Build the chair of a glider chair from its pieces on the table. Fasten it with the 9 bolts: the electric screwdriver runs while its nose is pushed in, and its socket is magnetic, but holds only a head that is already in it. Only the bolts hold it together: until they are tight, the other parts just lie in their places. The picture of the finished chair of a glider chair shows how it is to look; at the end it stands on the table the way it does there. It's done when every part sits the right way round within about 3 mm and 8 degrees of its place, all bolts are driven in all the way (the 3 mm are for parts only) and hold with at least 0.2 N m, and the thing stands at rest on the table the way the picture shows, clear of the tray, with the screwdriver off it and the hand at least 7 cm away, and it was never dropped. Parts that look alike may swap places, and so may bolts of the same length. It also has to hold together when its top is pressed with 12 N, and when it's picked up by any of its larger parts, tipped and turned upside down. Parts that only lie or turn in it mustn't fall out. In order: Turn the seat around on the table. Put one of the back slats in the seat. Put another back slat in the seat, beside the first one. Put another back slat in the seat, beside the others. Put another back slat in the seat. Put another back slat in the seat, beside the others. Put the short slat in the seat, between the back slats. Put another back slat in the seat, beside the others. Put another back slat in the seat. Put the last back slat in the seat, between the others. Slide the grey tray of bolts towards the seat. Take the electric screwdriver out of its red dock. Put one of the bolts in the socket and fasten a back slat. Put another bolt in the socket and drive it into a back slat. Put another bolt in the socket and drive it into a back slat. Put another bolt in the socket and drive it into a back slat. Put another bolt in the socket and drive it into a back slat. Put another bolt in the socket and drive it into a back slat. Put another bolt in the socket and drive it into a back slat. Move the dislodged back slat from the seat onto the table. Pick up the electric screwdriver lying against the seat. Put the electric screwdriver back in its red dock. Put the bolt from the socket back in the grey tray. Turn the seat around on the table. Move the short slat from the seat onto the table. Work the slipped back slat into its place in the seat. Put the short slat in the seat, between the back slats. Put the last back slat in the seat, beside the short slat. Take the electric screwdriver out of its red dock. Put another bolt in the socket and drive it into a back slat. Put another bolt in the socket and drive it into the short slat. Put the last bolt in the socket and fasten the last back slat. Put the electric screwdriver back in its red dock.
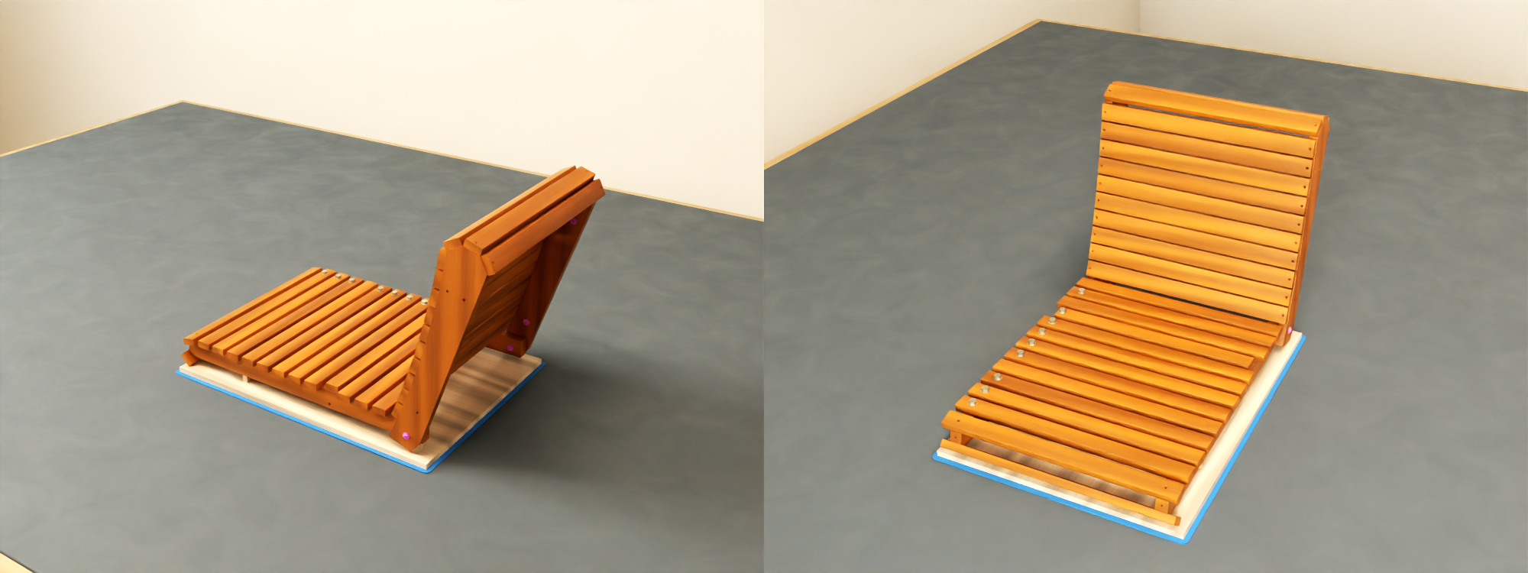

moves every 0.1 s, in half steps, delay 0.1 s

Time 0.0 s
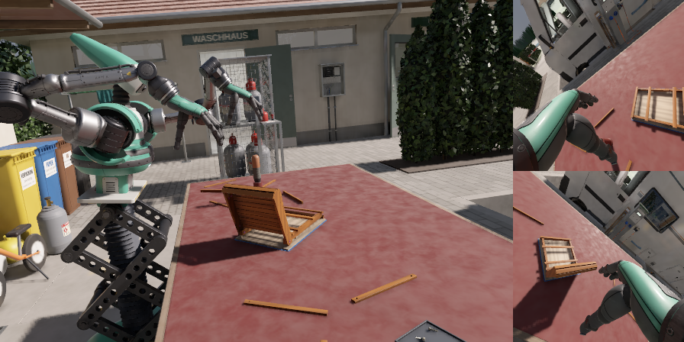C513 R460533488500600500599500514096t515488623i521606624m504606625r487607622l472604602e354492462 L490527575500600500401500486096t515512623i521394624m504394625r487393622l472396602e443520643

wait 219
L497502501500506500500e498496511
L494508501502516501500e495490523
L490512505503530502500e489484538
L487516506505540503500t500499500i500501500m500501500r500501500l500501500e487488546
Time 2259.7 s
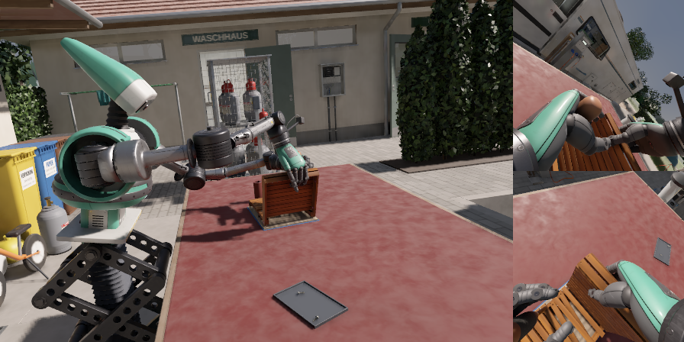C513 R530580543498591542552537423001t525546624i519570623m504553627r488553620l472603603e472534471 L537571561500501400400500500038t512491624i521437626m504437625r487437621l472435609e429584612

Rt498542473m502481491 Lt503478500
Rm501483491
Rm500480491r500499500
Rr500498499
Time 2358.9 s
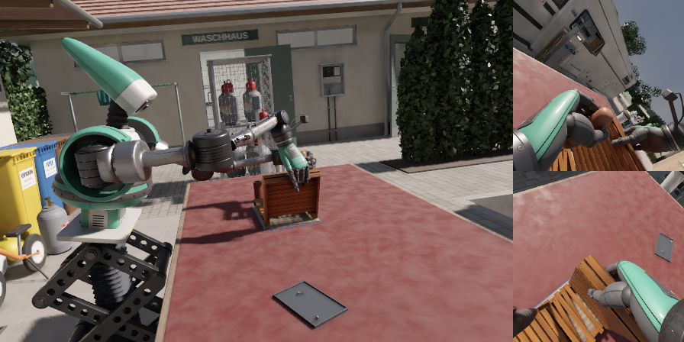C513 R532579540498588547548542423000t525546624i520567623m504551625r488554620l472603603e472535467 L541570574490499400400500510022t515474625i521437626m504437625r487434622l472432610e439574609

Rm502482491
Rm501485492
Rm502483491r500502501
hold
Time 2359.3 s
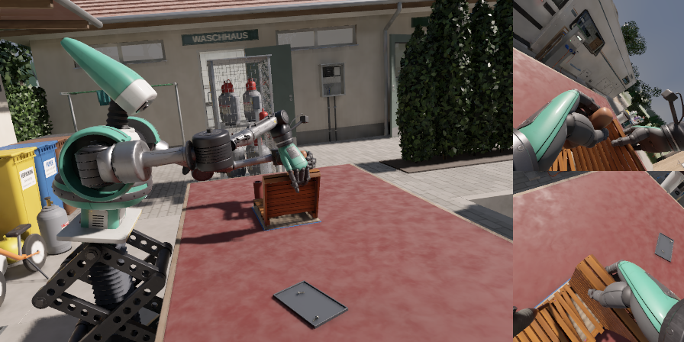C513 R531580540497588547548542423000t525546624i520566622m503551626r488553620l472603603e472535467 L541570574490499400400500510022t515474625i521437626m504437625r487434622l472432610e439574609

hold
Rm501483491
Rm501485492
Rm501483491
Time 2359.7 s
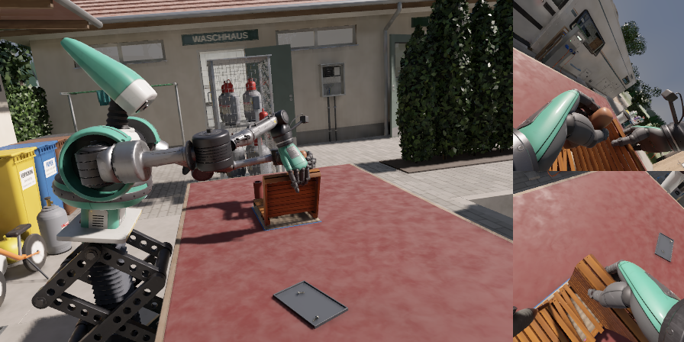C513 R531580540497588547548542423000t525545624i520567623m504551626r488554621l472603603e472535467 L541570574490499400400500510022t515474625i521437626m504437625r487435622l472432610e439574609

hold
Rm502485492
hold
Rm502483491
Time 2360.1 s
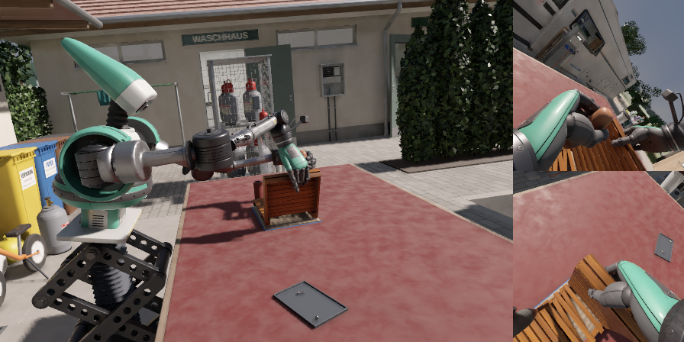C513 R532580540498588547548542423000t525545624i520566622m504551626r488554621l472603603e472535467 L541570574490499400400500510022t515474625i521437626m504437625r487435622l472432610e439574609

Rm502483492
hold
hold
Rm502482490
